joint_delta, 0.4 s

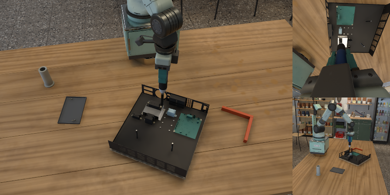R joints 32 31 43 117 -31 44 -40, 415 -18 241, -1 -1 -100, 94 -34 0, 32. Camera 1050 -163 892, -64 8 -76, 15 99 -2

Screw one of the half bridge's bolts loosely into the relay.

R441476421495568485761469
